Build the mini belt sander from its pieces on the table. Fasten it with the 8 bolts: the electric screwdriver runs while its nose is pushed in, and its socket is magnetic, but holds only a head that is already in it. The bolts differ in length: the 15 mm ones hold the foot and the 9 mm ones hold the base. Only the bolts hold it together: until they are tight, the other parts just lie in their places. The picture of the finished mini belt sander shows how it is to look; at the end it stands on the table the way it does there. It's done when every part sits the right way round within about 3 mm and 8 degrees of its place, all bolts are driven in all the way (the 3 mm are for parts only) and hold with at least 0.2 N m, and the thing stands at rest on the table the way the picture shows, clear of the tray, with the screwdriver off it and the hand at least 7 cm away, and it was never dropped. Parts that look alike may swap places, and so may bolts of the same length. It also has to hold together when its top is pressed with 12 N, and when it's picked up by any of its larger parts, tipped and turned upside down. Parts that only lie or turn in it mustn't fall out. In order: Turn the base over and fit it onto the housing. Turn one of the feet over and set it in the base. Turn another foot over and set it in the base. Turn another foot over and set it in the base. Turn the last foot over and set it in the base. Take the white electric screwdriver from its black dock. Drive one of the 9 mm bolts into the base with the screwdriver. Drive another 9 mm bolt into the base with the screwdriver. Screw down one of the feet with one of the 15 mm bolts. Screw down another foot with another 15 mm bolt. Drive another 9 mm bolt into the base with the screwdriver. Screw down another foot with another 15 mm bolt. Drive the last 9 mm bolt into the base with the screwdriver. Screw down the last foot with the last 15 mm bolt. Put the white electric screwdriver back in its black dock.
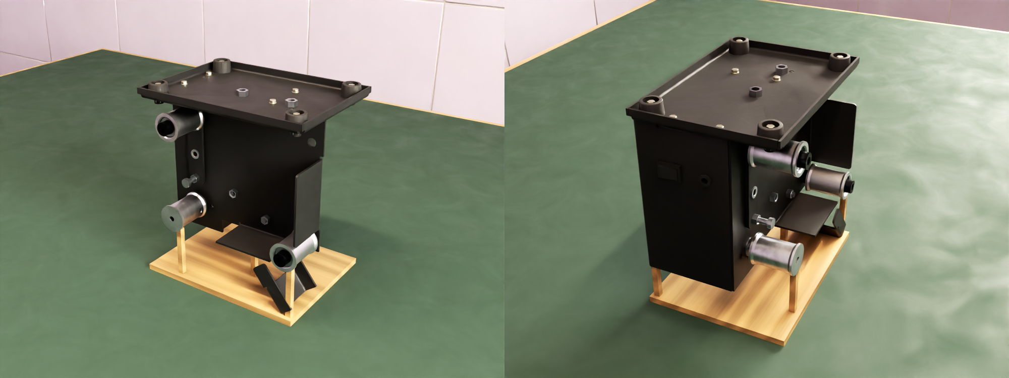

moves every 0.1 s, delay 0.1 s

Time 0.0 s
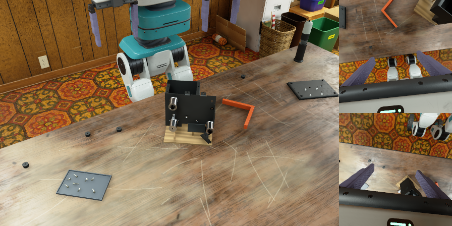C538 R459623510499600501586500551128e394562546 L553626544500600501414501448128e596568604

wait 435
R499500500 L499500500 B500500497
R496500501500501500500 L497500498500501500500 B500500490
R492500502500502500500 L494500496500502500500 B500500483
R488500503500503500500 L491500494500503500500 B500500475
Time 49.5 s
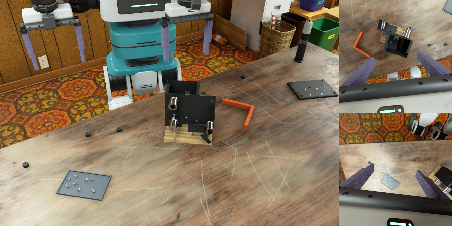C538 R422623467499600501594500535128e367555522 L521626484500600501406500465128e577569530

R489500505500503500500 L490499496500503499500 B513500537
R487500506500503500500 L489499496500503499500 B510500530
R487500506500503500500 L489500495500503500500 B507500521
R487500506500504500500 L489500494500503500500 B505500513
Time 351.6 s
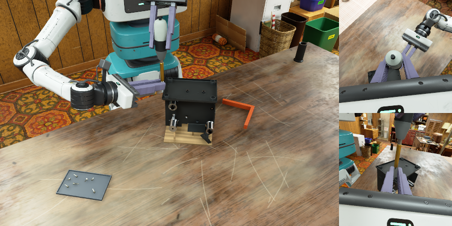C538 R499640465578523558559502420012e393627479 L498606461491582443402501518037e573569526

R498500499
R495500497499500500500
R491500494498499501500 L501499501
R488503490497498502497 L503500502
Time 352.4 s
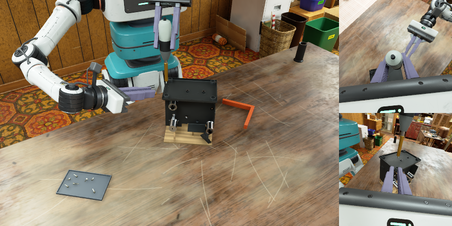C538 R488645457572537559565497424007e393623477 L504608464490582443402501518037e578571529

R477524482487493510500 L526506513
R476525481486493510500 L528507514
R475524481486493510500 L529507515500499500500e526507522
R475523480486494510500 L529507516
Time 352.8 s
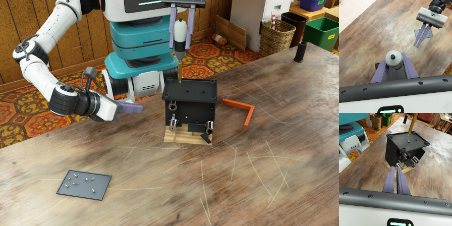C538 R479655450561555557572492431008e396620475 L514611469490581443402501518037e587575534

R475523481486493510500 L529507515
R475523480486493510500 L527508513501500500500
R476523479486493510500 L521509511
R476523479486494510500 L514509508
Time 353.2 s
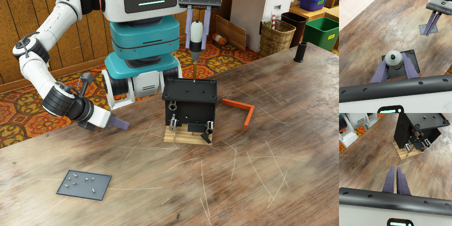C538 R467666440544576548581490442008e398616473 L527615476490581443402500518037e599580547

R476523478486494510500 L508508505
R475523478486493510500 L504507503
R475522479486493510500 L501505501
R475522480486494510500
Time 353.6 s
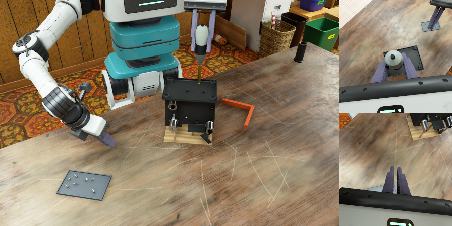C538 R456676430527590533588491453008e398614472 L529619477490582443402501518037e601582549

R475522480486494510500 L500500500
R475521479486493510500
R475521479487493509500
R477521480487494509500 L500499501
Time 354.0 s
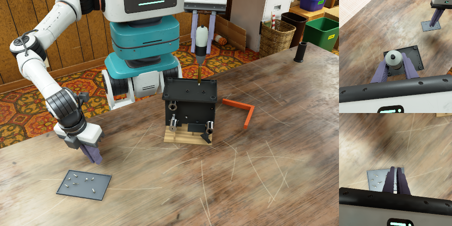C538 R447685422513598518593495462008e396614473 L529619477490582443402501518037e601583549

R480520482489495508500
R484518485491496506500
R489516489494497504500
R494513494496498503500
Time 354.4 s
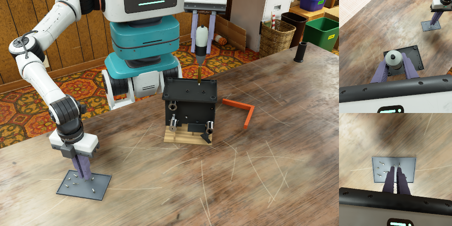C538 R438694414501600503595500470008e394616474 L529619477490582443402501518037e601583549

R498509498
R499505500
hold
hold
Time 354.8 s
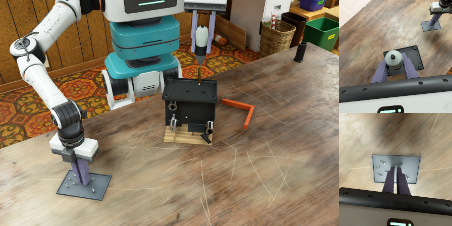C538 R437697414500600501596501471008e395617474 L529619477490582443402501518037e601583549

hold
hold
hold
hold
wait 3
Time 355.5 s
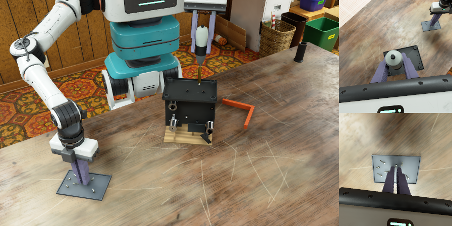C538 R437697414500600501596501471008e394617474 L529619477490582443402501518037e601583549

hold
hold
hold
hold
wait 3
